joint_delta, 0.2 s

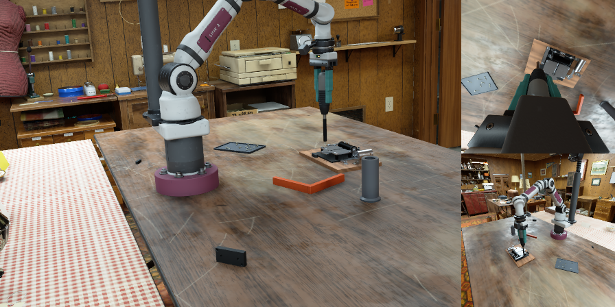R joints -12 38 76 -22 79 -25, 463 95 175, -2 0 -100, 25 -97 0, 33. Camera -315 -1402 450, 29 92 -25, 95 -32 -7

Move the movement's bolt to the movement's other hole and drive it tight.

R514478527501495488490
